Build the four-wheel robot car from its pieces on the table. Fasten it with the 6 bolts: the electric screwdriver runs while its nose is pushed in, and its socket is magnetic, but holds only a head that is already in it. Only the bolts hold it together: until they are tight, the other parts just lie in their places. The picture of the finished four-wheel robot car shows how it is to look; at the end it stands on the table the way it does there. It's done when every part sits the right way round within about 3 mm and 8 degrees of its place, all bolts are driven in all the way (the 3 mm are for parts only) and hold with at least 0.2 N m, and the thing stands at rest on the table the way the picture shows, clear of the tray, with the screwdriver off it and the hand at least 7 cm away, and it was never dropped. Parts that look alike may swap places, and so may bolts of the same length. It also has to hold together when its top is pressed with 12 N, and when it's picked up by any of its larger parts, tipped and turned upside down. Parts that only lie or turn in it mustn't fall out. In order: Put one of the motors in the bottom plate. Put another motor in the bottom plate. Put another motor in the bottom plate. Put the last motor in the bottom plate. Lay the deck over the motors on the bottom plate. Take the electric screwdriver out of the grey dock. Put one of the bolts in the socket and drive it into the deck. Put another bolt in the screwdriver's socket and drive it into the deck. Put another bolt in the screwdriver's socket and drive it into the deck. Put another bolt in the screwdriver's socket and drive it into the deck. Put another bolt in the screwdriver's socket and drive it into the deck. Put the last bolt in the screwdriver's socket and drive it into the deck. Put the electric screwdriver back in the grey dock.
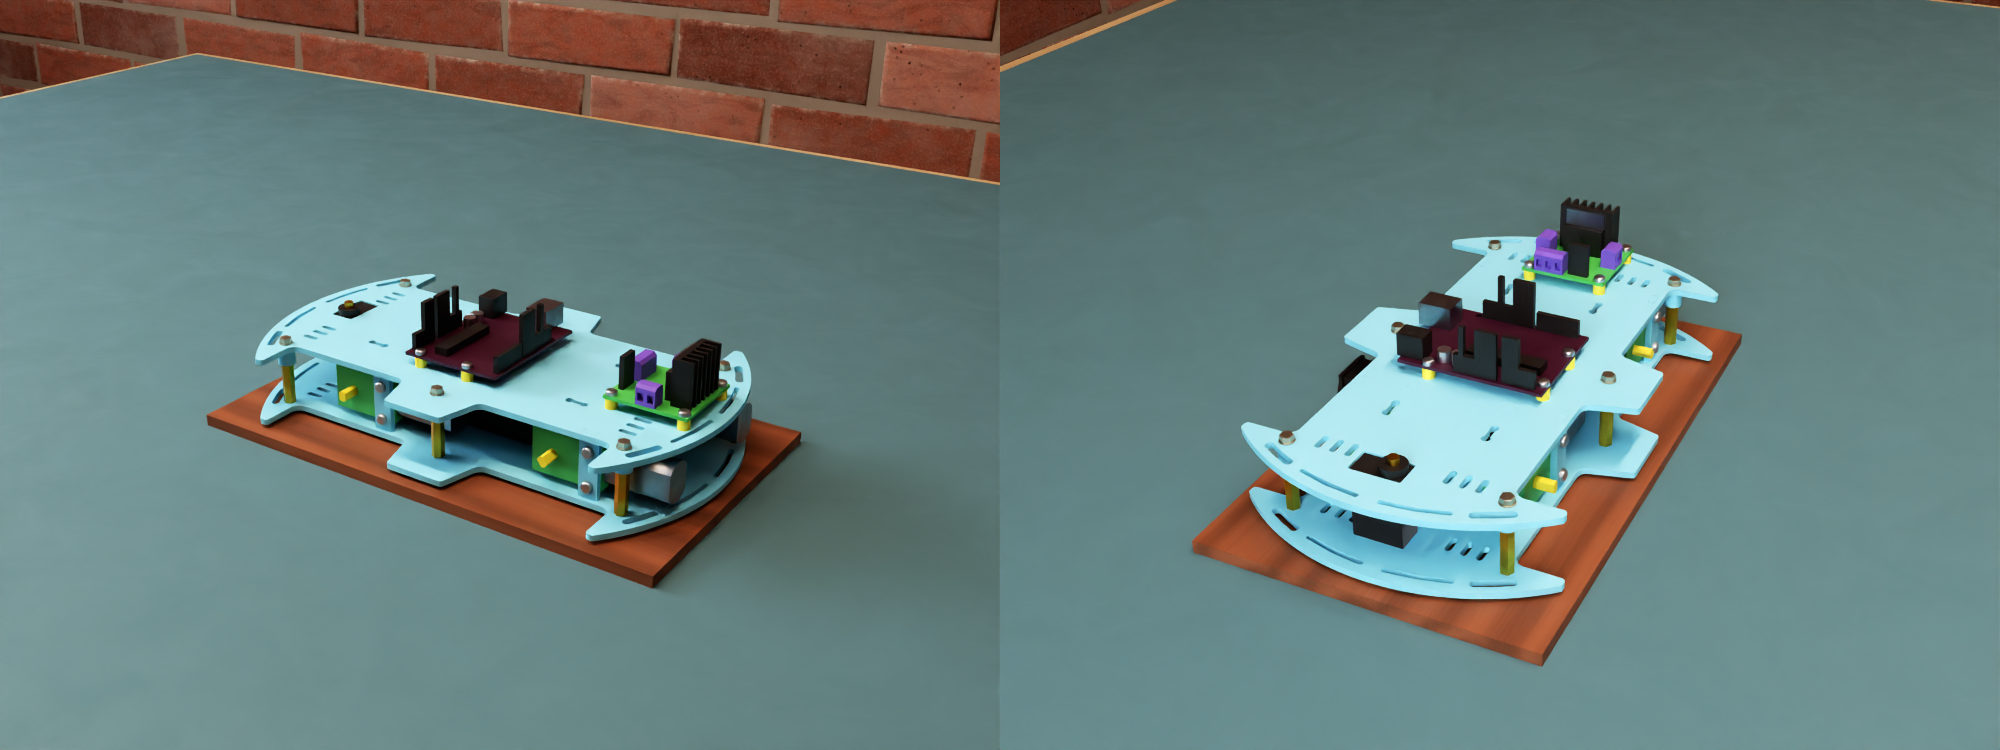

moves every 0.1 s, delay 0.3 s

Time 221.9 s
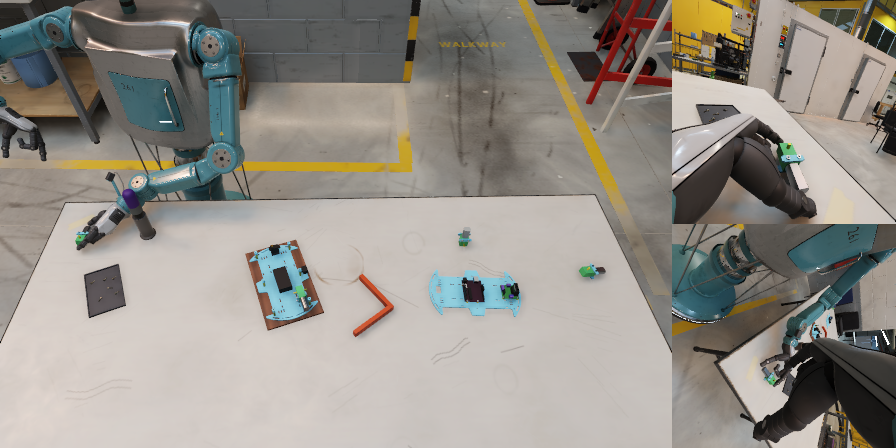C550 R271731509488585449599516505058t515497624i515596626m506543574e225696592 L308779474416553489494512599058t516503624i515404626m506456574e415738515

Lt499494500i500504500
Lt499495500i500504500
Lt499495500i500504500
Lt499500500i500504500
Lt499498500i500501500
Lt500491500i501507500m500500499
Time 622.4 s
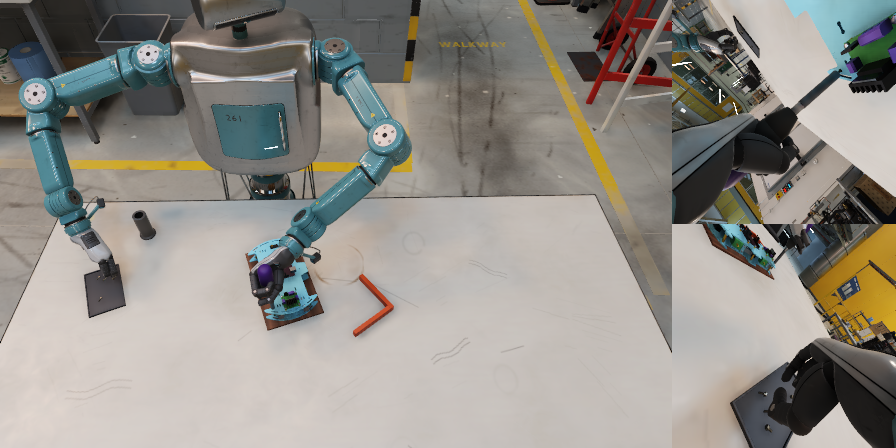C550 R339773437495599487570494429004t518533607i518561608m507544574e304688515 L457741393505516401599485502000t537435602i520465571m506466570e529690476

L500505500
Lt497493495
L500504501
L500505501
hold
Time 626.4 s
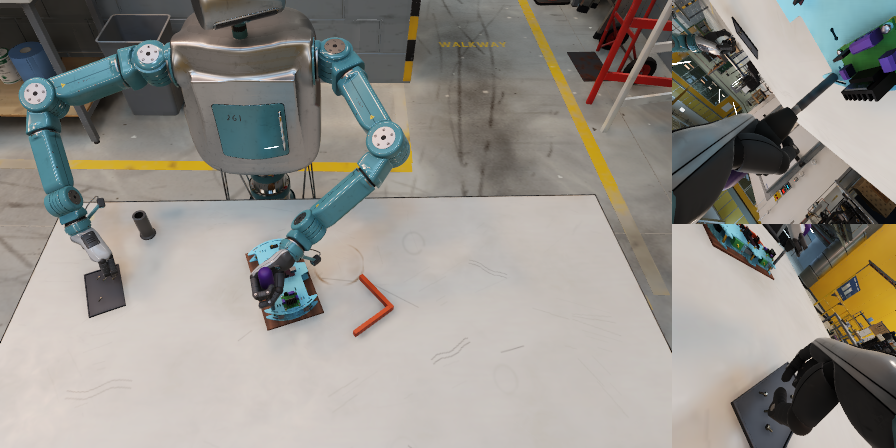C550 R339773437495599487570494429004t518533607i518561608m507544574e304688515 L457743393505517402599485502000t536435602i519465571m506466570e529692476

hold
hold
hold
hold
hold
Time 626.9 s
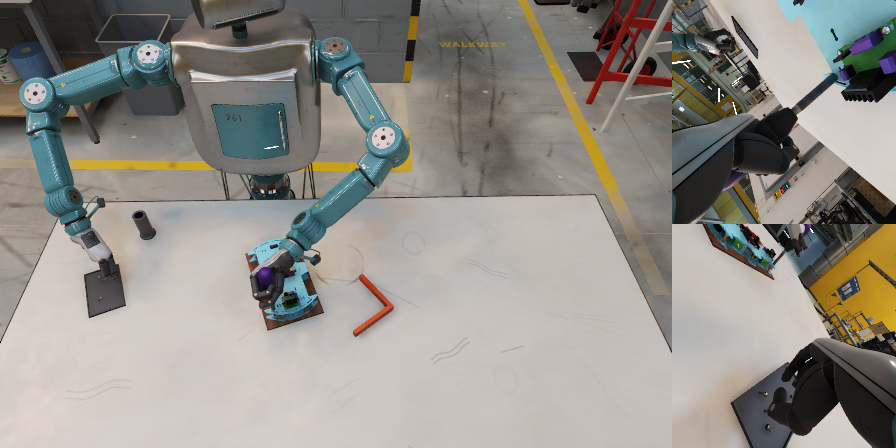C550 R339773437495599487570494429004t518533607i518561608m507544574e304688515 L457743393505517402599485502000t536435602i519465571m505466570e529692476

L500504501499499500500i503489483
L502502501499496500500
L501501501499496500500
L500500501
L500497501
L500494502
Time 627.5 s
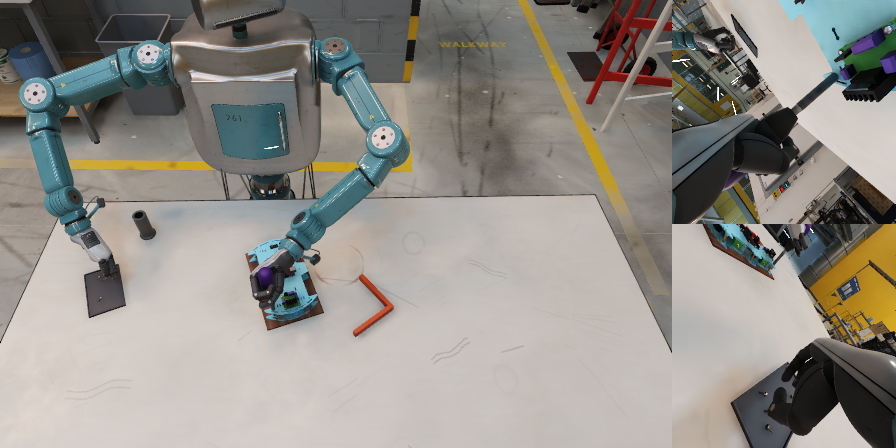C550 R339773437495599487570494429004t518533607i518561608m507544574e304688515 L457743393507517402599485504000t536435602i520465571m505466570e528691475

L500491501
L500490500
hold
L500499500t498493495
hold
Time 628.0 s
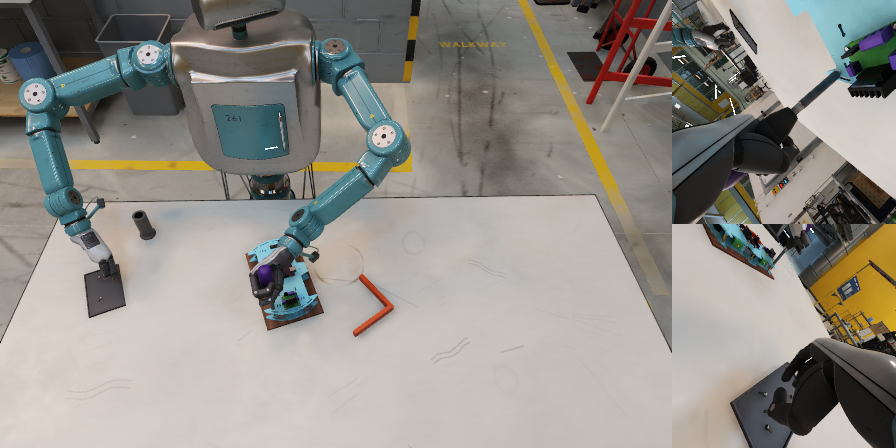C550 R339773437495599487570494429004t518533607i518561608m507544574e304688515 L458741393509516402599485506000t537435602i520465571m506466570e529689475

hold
hold
hold
hold
hold
hold
hold
hold
hold
Lt497494497
hold
hold
hold
hold
hold
hold
hold
Li502489484
hold
hold
hold
hold
hold
hold
hold
hold
hold
hold
hold
hold
Li502489483
hold
hold
hold
hold
hold
hold
hold
hold
hold
hold
hold
hold
hold
Li503489483
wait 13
Li502489483
hold
hold
hold
Lm499491486
hold
hold
Lm500491486
hold
hold
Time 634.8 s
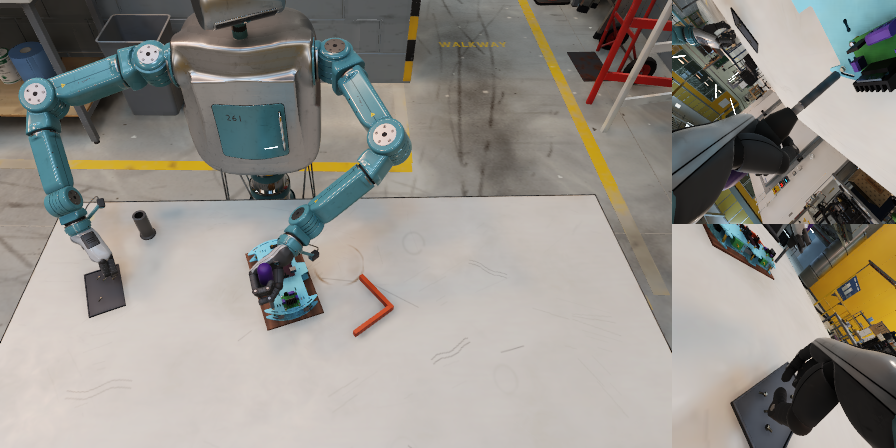C550 R339773437495599487570494429004t518533607i518561608m507544574e304688515 L458740393509516402599485506000t536435602i519465572m505466570e529689475

hold
hold
Lm501491486
Li503489483
hold
hold
hold
hold
hold
hold
hold
hold
Lm500491486
hold
hold
hold
hold
hold
hold
Li502489483
hold
hold
hold
hold
hold
hold
hold
hold
hold
hold
hold
hold
hold
hold
hold
hold
hold
hold
Li503489483
hold
hold
hold
hold
hold
hold
hold
hold
hold
hold
hold
hold
Li502489483
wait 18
R500505500 Li503489483
R500513500500501499500
R500519499500501498500
R500520499500501498500
R500518500
R500514500
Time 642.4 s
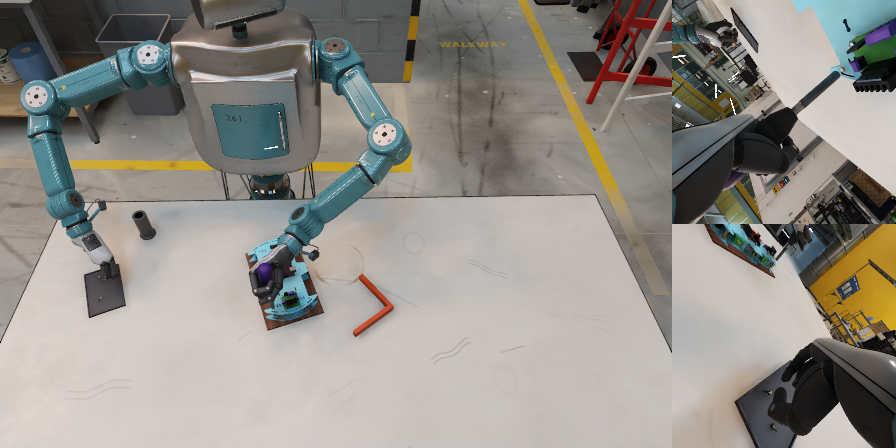C550 R339776437495599487570494429004t518533607i518561608m507544574e304689515 L458740393509516402599485506000t536435602i520465572m506466570e529689475

R500509500
hold
hold
hold
R500502501i499500500
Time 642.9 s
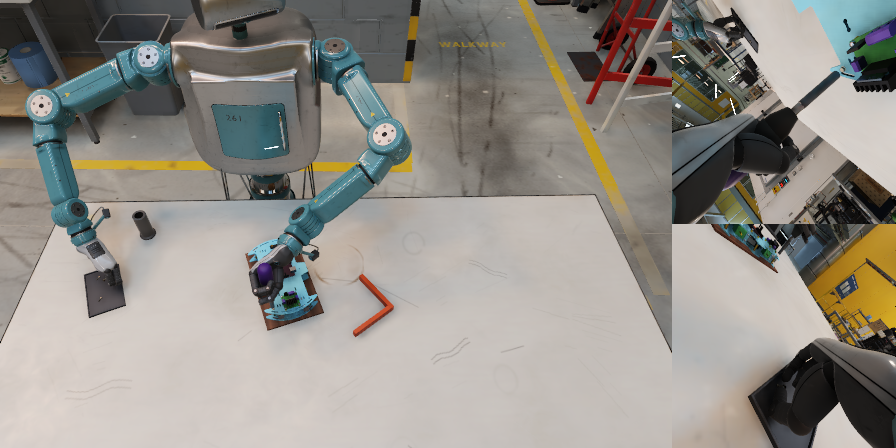C550 R339784437497599487569493428004t518533606i518561608m507544574e306694513 L458739393509516402599485506000t536435602i520465572m506466570e529689475

Lm499491487
hold
R500503500t500499501 Li502489483
R500502500
Rt500502501i500498500 Lm500491486
Rt500501500i500498499
Rt500504499i501496498m500500497
R500501501500500499500t500505498i501495498 Lm501491486
Rm500500497
R500501500i500497499m500500497
R500500500t500502499m500500497
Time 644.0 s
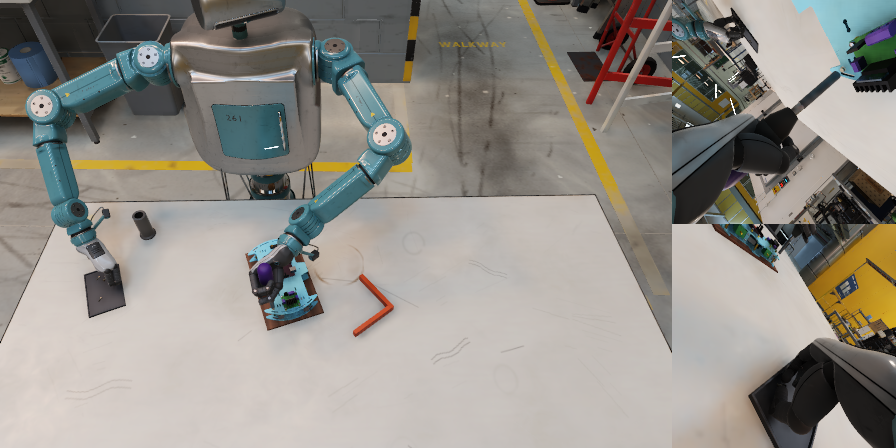C550 R339784437497599487569493428000t518536605i519558607m507544573e306694513 L458740393509516402599485506000t536435602i519465572m505465571e529689475

Rt500502500i500497499m500500497
Rt500502500m500500497
Rt500502500i500498500m500500497
Rt500503500i500497500m500500497
R500497500m500500497
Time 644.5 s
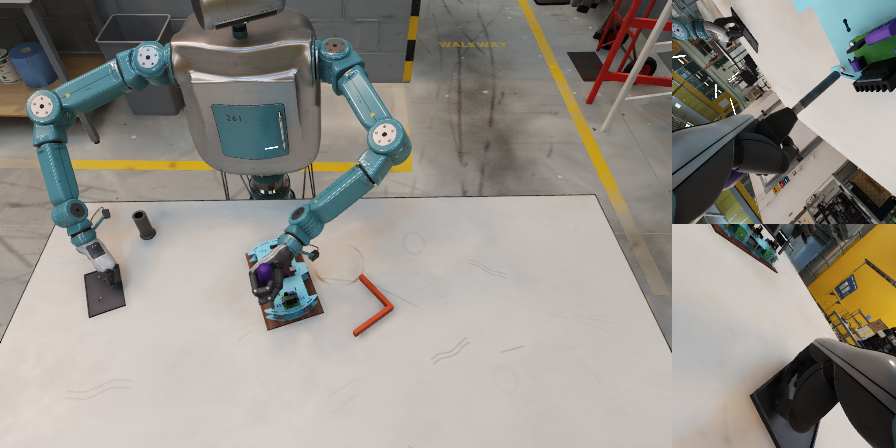C550 R339784437498599487569492428000t518540604i519554606m507544568e306694513 L458740393509516402599485506000t536435602i519465572m506465571e529689475

R500501500t500503499
Ri501497498m500501498 Lm500491486
R500502500t501504498i501496498 Li503489483
hold
hold
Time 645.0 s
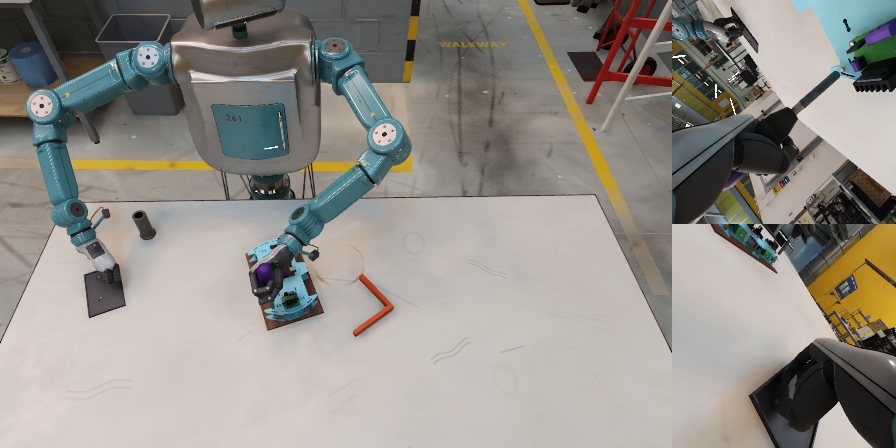C550 R339784437498599487569492428000t518540605i519553607m507544564e306694513 L458739393509516402599485506000t536435602i519465572m506465571e529689475

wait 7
R500500501
hold
R500499500
R500497500
R500494500t500505498
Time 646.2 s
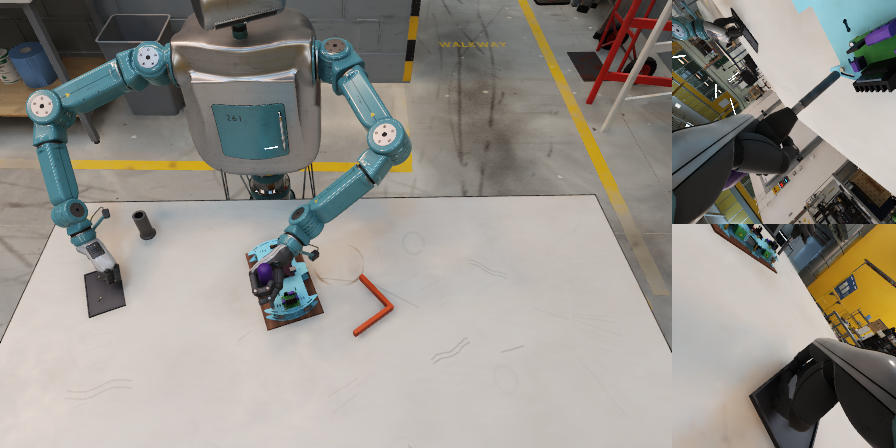C550 R339784437498599487569492428000t518540605i519553607m507545563e306694513 L458740393509516402599485506000t536435602i520465572m505465571e529689475

R500492500
R500490500
R500487500 Lm500491485
R500485500i501495497
R500484500
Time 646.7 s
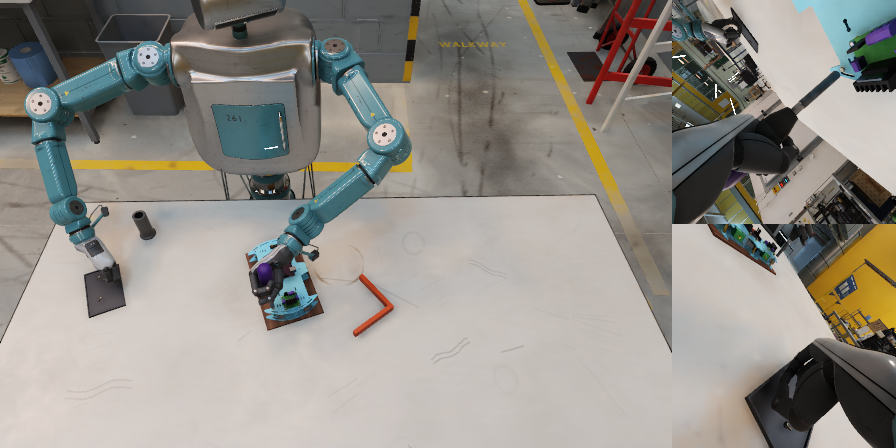C550 R339782437497599487569492428000t518541605i519554607m507545563e306693513 L458740393509516402599485506000t536435602i520465572m505465571e529689475

R499485500
R500490501
hold
R500499500
hold
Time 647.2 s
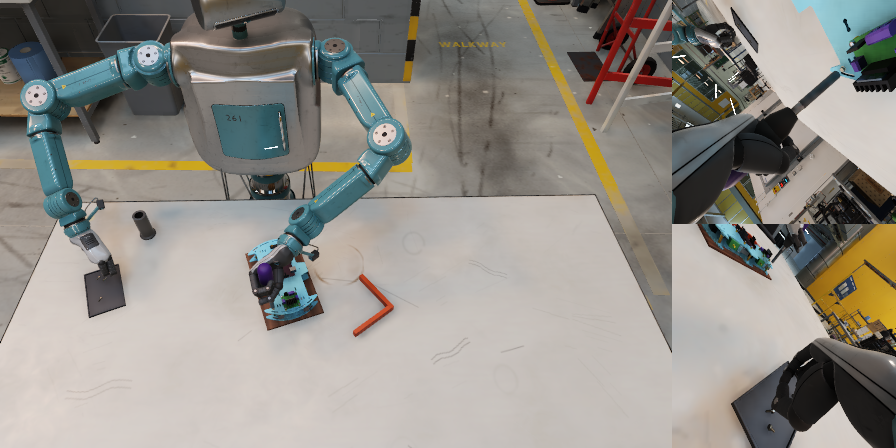C550 R339774437497599487569492428000t518541606i520553607m507545563e304689516 L458740393509516402599485506000t536435602i520465572m505466570e529689475

hold
R502498500499499500500 L498498502501501500500
R510490501496496501500 L491493508501504500500
R517483502492494502500 L483488515500507500500
R520479504490492502500 L476483522500510500500i502489482
R521477504490492502500 L471482527500512500500
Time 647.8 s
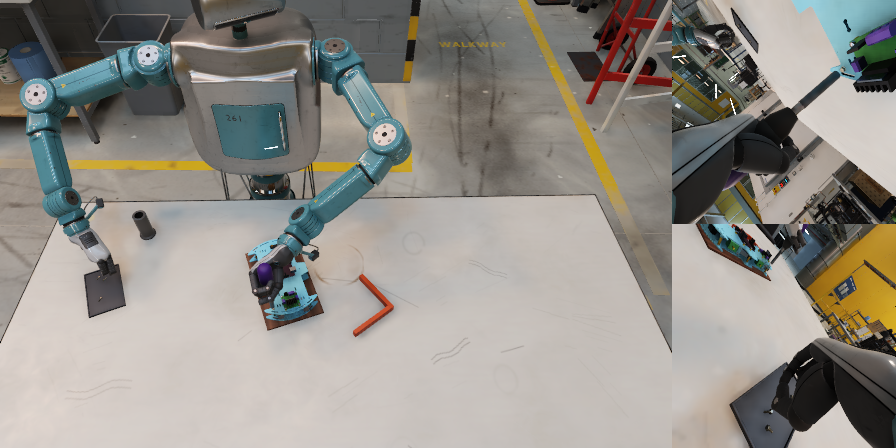C550 R339773437498599487569492428000t518541606i520553607m507545563e304688516 L458740393509516402599485506000t536435602i520465572m505466570e529689475

R522477504490492502500 L469481529501513500500
R523478504490491502500 L468481530501514500500e496485496
R523478504490491502500 L468479529500514500500
R521480503490492502500 L467479529500514500500
R521482504490492501500 L467478528501513500500
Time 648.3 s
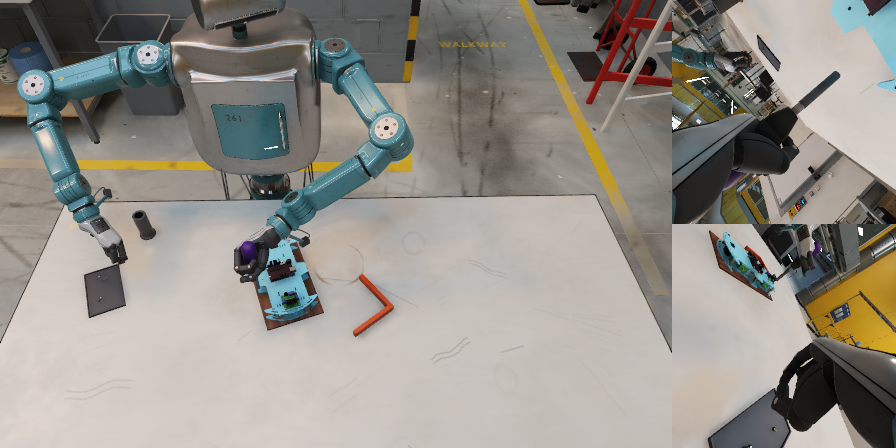C550 R350762438497595470579484440000t518541606i520553607m507545563e302685521 L444731405490516402598485488000t536435602i519465571m505466570e530684475

R521484504490491501500 L468479527501513500500
R521485504490491502500 L472481525500512500500
R521486503490492502500 L476484522500511500500e491488497
R522489503490492502500 L481487518501509500500
R522490503490491501500 L487491513501506500500
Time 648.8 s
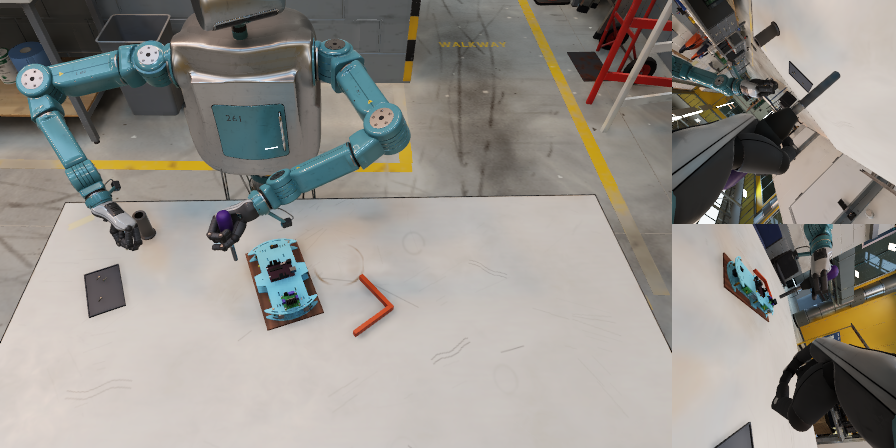C550 R361751439500588453587477457000t518541606i520553607m507545563e301683523 L425720420467516407592485464000t536435602i519465571m505466570e526676473

R522492504490491502500t501504497 L493495507i503489483
R521493504490492502500 L498497502500501500500
R521494504490492502500
R521493502490492502500t501505498
R521494502490491502500
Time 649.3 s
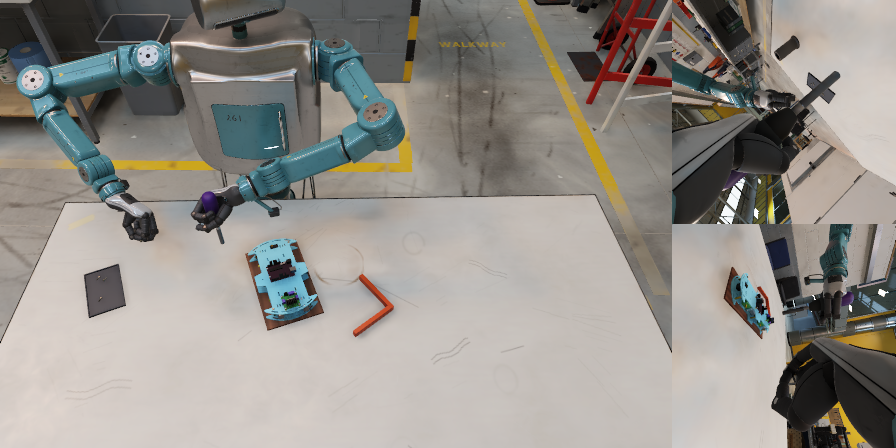C550 R372745441506578437593474476000t518541606i520553607m507545563e301684523 L416715428455516412587485452000t536435602i520465571m505466570e523672471

R520496503490491502500
R520497504490492502500
R520497503490492502500
R521498503490492502500 Lm501491486
R521499503490491502500
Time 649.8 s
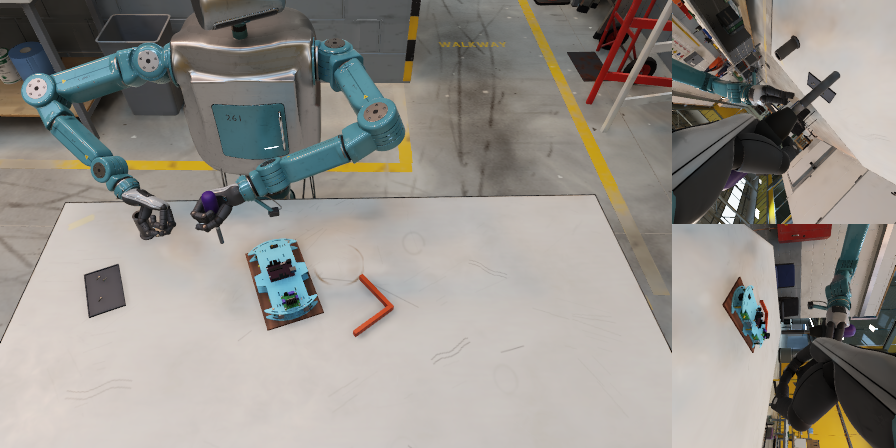C550 R384741442514566426597474496000t518541606i520553607m507545563e303689522 L416715428454515412587485452000t536435602i520465571m505466570e523672471

R520500503490491502500
R520502502490492502500 Lm500491486
R520504502490492502500 Li502489483
R520506502490492502500
R520507502490491502500
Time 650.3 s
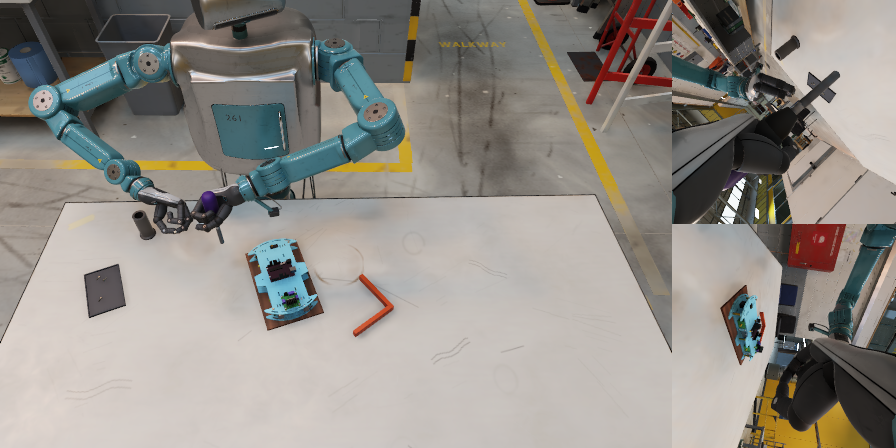C550 R394740444523553419597478513000t518541606i520553607m507545563e305697519 L416715428454515412587485452000t536435602i520465571m506466570e523672471

R521508503490491502500
R521509503490492502500
R520512503490492502500
R521512502490491502500
R522512500490491502500
